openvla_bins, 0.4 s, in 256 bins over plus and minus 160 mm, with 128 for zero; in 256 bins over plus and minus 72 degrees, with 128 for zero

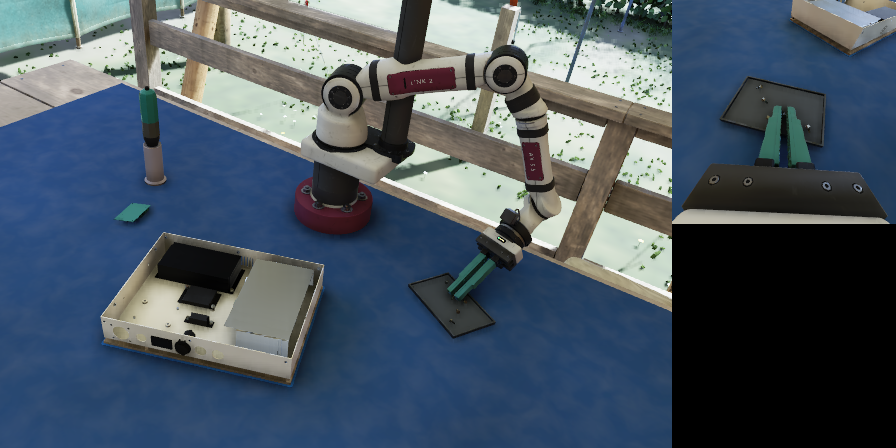R 229 127 1148, -72 68 -15, -61 -51 60, 7. Camera 768, 9 -81 -58

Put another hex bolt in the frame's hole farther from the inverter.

129 125 126 128 128 128 1
